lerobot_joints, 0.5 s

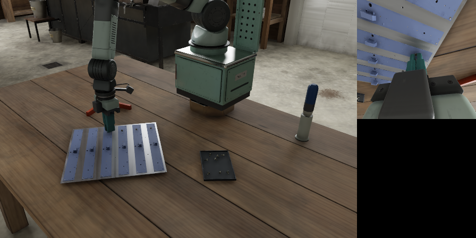R joints 26 58 18 108 -45 21 33, 439 -121 27, 0 0 -100, -11 -99 0, 6. Camera 975 748 609, -63 -61 -48, -70 72 0
{"j1.pos": 25.7, "j2.pos": 58.1, "j3.pos": 17.7, "j4.pos": 108.0, "j5.pos": -45.1, "j6.pos": 21.2, "j7.pos": 33.2, "grip.pos": 6}

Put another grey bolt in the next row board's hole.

{"j1.pos": 25.5, "j2.pos": 58.6, "j3.pos": 17.3, "j4.pos": 107.8, "j5.pos": -45.2, "j6.pos": 20.9, "j7.pos": 33.3, "grip.pos": 0}
